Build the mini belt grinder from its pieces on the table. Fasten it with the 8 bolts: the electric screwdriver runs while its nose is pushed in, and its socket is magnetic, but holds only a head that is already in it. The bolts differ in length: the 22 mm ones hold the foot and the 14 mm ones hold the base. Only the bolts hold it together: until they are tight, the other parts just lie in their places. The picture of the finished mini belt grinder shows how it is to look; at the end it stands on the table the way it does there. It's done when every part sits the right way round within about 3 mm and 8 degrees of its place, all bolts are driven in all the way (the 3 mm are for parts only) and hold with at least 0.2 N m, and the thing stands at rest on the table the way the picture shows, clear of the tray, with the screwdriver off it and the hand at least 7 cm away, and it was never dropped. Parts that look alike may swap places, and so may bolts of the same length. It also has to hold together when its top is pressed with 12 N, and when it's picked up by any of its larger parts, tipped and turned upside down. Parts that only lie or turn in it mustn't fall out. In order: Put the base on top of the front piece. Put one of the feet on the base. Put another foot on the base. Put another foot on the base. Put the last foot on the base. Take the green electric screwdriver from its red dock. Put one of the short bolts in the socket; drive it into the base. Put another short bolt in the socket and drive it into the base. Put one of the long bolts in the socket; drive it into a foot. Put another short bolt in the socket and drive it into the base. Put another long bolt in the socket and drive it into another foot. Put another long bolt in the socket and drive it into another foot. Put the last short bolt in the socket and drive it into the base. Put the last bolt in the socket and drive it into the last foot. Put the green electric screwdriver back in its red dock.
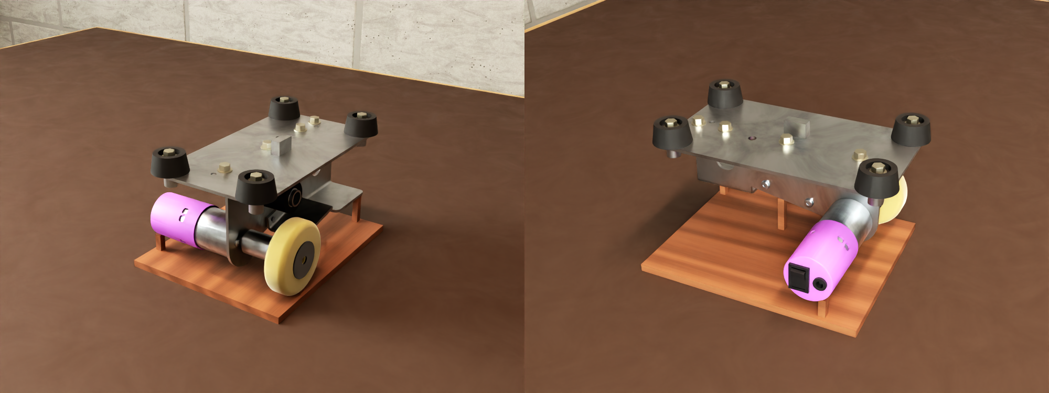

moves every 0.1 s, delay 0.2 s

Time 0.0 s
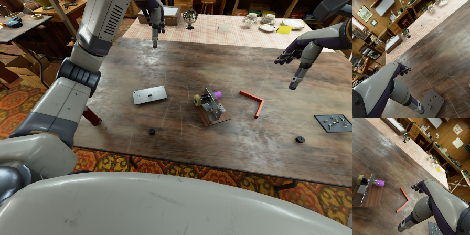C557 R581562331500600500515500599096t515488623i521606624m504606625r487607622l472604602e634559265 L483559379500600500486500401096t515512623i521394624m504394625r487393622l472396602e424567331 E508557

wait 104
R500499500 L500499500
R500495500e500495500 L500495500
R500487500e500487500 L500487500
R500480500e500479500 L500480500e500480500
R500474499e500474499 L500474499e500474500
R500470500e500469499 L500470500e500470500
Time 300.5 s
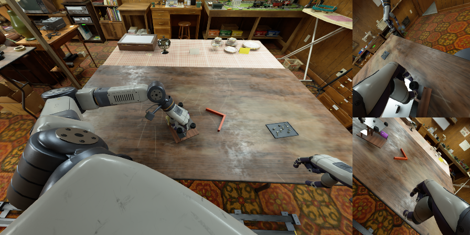C553 R613622281500600500488500599027t514518624i515576625m506543574r490540566l478540559e623579175 L503631334500600500406500535015t515473624i515432625m506455563r490457556l478458551e401582331 E532552

Lt500504500i500497500m500501509r500503507l500503506
Lr500502506l500502505
L500499500t500504500i500497500m500500502r500500504l500501504
L500497500m500500502r500500503
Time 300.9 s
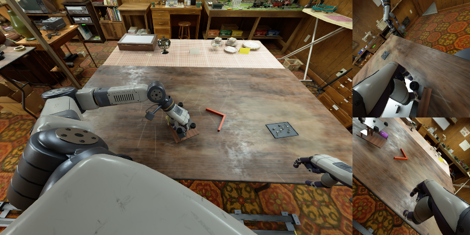C553 R613622281500600500488500599027t514518624i515576625m506543574r490540566l479540559e623579175 L503631334500600500406500535019t515477624i515429625m506457569r490460561l479460555e401582331 E532552

L500497500m500500502
hold
Lm500500502
hold
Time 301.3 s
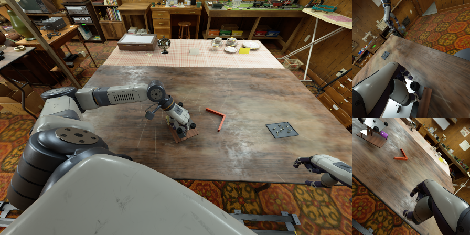C553 R613622281500600500488500599027t514518624i515576625m506543574r490540566l479540559e623579175 L503630334500600500406500535024t515480624i515426625m506457573r490460566l479461559e401581331 E532552

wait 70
R501500500 L500499500
R508500501500501500500 L500495500
R517500501500504500500 L500489500
R527500502500506500500 L500485500
R535501502500508500500 L500483500t500502500i500498500
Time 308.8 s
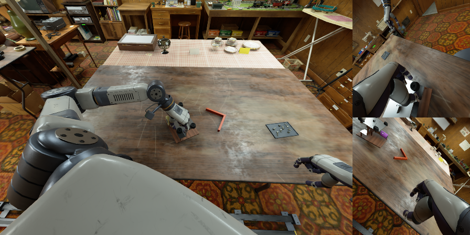C553 R615622281500600500488500599027t514518624i515576625m506543574r490540566l479540559e623579175 L503630334500600500406500535024t515481624i515426625m506457574r490460566l479461559e401581331 E532552

R542501503500509500500 L500480501
R545501503500510500500 L500478503
R545499503500510500500 L499472503
R544499502500509500500 L498465504
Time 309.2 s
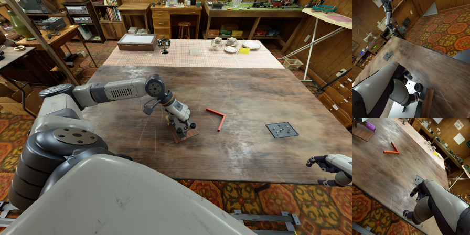C553 R628623282500600500499500600027t514518624i515576625m506543574r490540566l479540559e623579176 L503623334500600500406500535026t515482624i515424626m506457574r490460566l479461559e401579332 E532552

R540499502500509499500 L497458505
R536500502500508499500 L497455506e503485507
R530500502500507499500 L496455509500497500500
R526499502500506499500 L494459513500492500500
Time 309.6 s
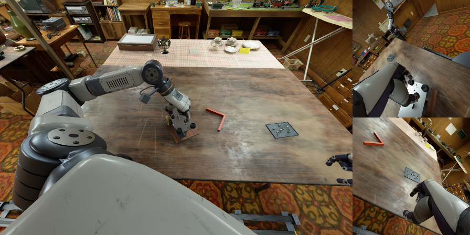C553 R646622283500600500512500599027t514518624i515576625m506543574r490540566l479540559e624582180 L502609335500600500406500535027t515482624i515424626m506457575r490460566l479461559e402575334 E532552

R520499502500504500500 L492473516499487500500
R515500501500503500500 L490486520499484500500
R508500500 L489495522500482500500
L489497521501481500500
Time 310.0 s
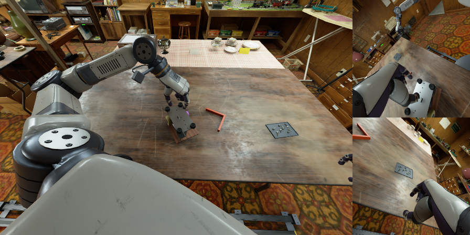C553 R657622283500600500520500598027t514518624i515576625m506543574r490540566l479540559e625584184 L500593340500600500403500526027t515482624i515424626m506457575r490460566l479461559e401570335 E532552

R500500500 L489497519500481500500
L490496518500482500500
L492497518500484500500
L493497516500486500500
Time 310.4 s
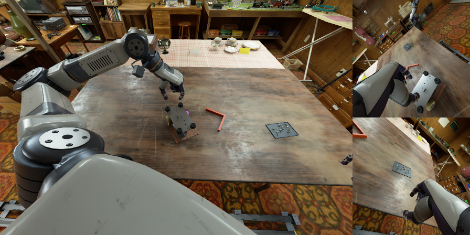C553 R659622283500600500522500598027t514518624i515576625m506543574r490540566l479540559e625584184 L496591349500600500400500500027t515482624i515424626m506457575r490460566l479461559e396565331 E532552

L494498514500488500500
L494498511501490500500
L496499508501492500500
L497499507500494500500
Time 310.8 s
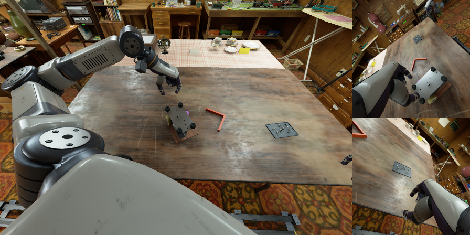C553 R659622283500600500522500598027t514518624i515576625m506543574r490540566l479540559e625584184 L492590355500600500402500479027t515482624i515424626m506457575r490460566l479461559e393563328 E532552

L498500504500496500500
hold
hold
hold
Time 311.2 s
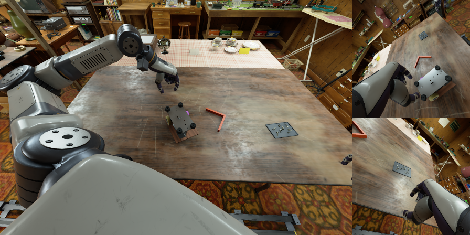C553 R659622283500600500522500598027t514518624i515576625m506543574r490540566l479540559e625584184 L491589358500600500405500470027t515482624i515424626m506457575r490460566l479461559e392562328 E532552

hold
R500499500 L500499500
R500494500e500494500 L500494500e501495501
R500488500e500487500 L500487500e501488501
R500484500e500484500 L500485500e500483500
